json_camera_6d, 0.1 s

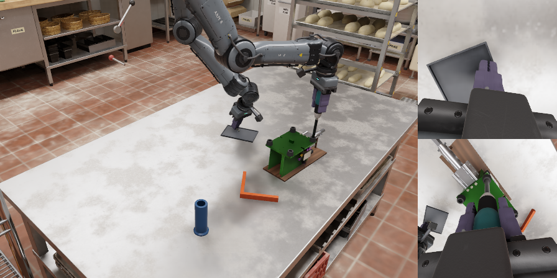R 395 -117 1315, -1 85 53, 26 52 -82, 34. L 121 -62 1670, -23 62 75, 79 -32 52, 2. Base. Camera 1616, 1 -85 -53
{"right": {"position": [0.395, -0.117, 1.315], "rotation": [0.966, -0.127, 0.225, 0.258, 0.518, -0.815], "gripper": 0.034}, "left": {"position": [0.121, -0.062, 1.670], "rotation": [-0.563, -0.712, 0.419, 0.793, -0.322, 0.517], "gripper": 0.002}, "base": [0.000, 0.000, 0.000]}

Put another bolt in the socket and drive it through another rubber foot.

{"right": {"position": [0.394, -0.121, 1.313], "rotation": [0.966, -0.125, 0.225, 0.257, 0.515, -0.817], "gripper": 0.025}, "left": {"position": [0.121, -0.075, 1.662], "rotation": [-0.555, -0.715, 0.426, 0.798, -0.314, 0.514], "gripper": 0.000}, "base": [0.000, 0.000, 0.000]}
